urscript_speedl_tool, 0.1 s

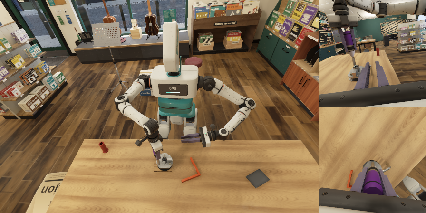R -101 817 470, 0 100 0, -43 0 90, 37. L 68 850 588, -99 12 1, 1 -2 100, 19. Base. Camera 1038, -7 67 74, 99 10 0

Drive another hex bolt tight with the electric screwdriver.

speedl(in_tool([0.000, 0.000, -0.090, 0.00, 0.00, 0.00]), a=5) # right
rq_move(201) # right
speedl(in_tool([0.000, 0.000, 0.000, 0.00, 0.00, 0.00]), a=5) # left
rq_move(216) # left
set_base([0.000, 0.000, 0.00])
